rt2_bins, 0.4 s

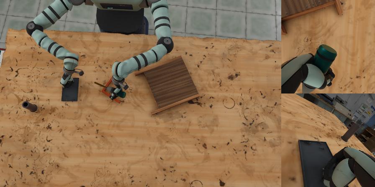R 631 -267 6, 16 14 -98, 66 -75 0, 0, tips 15 32 90, 16 43 92, 5 37 58. L 729 11 147, 72 -54 -43, 28 -34 90, 0, tips 12 -41 100, 18 -40 102, 4 -30 97. Base. Camera 1035 175 1466, -25 -1 -97, -5 100 1

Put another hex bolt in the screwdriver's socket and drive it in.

0 128 127 140 128 128 128 254 128 128 128 128 128 128 128 128 128 128 128 128 128 128 128 255 129 127 128 128 128 128 128 128 128 128 128 128
